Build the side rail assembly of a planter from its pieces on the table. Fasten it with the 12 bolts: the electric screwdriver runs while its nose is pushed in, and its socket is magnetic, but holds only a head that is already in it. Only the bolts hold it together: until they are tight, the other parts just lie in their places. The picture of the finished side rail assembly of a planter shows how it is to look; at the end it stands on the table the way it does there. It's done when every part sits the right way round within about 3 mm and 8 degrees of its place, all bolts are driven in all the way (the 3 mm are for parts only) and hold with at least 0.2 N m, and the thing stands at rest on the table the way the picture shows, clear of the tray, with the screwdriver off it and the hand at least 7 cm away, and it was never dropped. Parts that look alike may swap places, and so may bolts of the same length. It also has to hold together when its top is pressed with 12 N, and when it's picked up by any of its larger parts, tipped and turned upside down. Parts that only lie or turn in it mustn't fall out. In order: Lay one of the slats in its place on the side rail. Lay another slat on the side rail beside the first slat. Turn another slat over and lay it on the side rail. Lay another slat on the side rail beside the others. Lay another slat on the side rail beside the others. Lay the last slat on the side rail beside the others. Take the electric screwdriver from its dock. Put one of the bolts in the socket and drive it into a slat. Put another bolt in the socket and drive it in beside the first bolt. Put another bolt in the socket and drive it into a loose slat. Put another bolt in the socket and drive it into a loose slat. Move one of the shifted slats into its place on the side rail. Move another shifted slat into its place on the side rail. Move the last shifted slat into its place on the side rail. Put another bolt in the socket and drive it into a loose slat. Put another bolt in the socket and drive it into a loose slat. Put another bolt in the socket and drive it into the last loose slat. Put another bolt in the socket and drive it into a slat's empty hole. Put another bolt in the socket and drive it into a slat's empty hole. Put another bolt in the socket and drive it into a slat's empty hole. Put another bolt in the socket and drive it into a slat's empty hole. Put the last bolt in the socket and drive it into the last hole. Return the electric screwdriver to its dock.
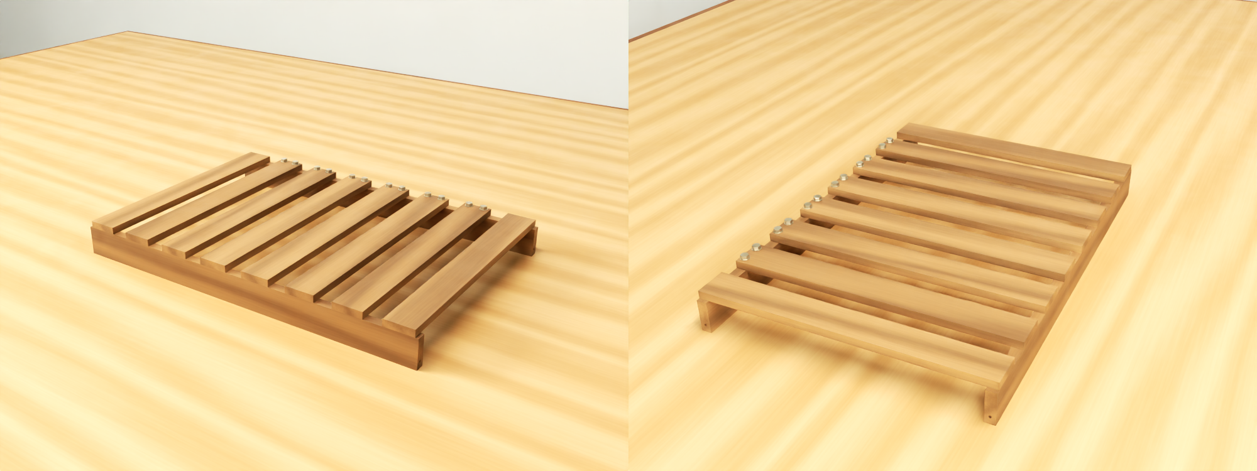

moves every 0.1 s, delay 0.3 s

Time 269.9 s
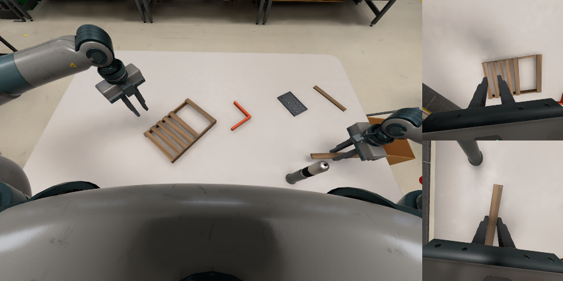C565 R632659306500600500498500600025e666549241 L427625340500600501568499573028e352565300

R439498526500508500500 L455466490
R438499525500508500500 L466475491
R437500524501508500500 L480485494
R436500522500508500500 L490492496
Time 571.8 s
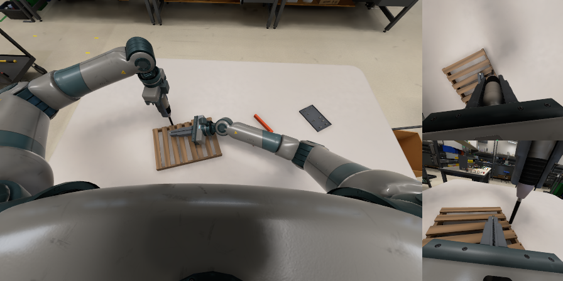C566 R447667331407536506506500600002e585632290 L447640345500600501506499600036e370585312

hold
hold
hold
hold
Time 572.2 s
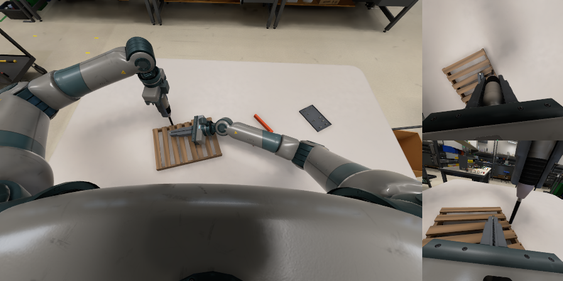C566 R447667331407536506506500600002e585632290 L447640345500600501506499600036e370585312

hold
hold
hold
hold
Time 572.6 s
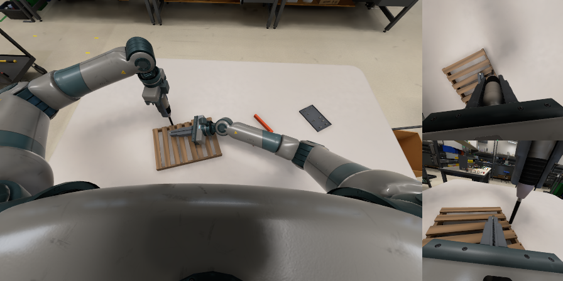C566 R447667331407536506506500600002e585632290 L447640345500600501506499600036e370585312

hold
hold
hold
hold
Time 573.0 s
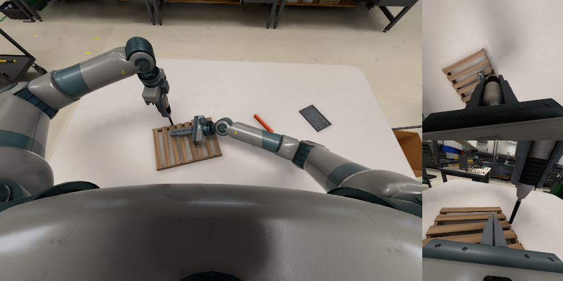C566 R447667331407536506506500600002e585632290 L447640345500600501506499600036e370585312

hold
hold
hold
hold
